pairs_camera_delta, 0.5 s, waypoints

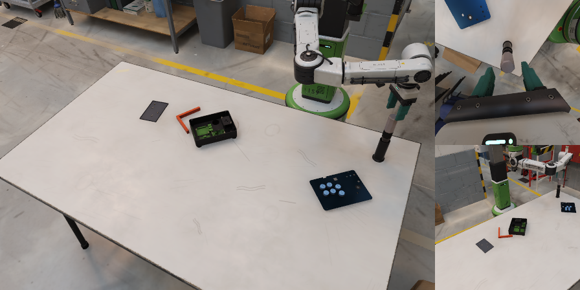R 651 -124 1238, 9 68 73, -11 -72 69, 58. Base. Camera 1897, -9 -68 -73

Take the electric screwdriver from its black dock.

position x=+5 y=+26 z=+29 rotation rx=-0.1 ry=+0.7 rz=+0.1 grip=-12
